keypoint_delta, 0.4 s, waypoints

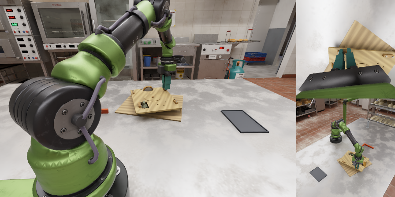R 93 255 688, 0 100 0, 46 0 -89, 11. Camera 314, -1 43 90, 100 1 0

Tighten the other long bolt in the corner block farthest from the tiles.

R500500500502500496498500504
